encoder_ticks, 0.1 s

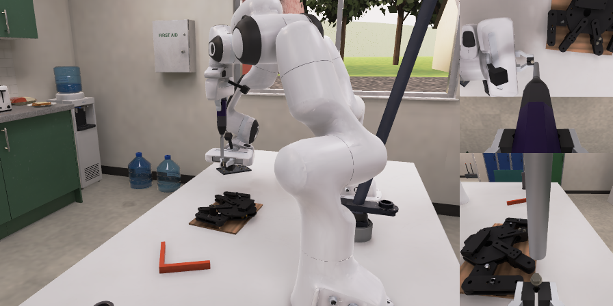R joints -9 27 6 135 82 80 19, 504 -194 125, 0 99 -17, 100 0 0, 3. L joints 40 27 13 78 -6 75 54, 505 -174 357, 1 0 -100, 0 100 0, 34. Camera 18 1080 545, 33 -91 -26, -94 -34 -1
1945,2351,2113,3583,2986,2954,2262,3,2508,2353,2195,2938,1976,2906,2659,34

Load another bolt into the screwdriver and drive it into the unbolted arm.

1949,2351,2116,3583,2992,2950,2262,0,2512,2360,2195,2925,1974,2911,2661,24
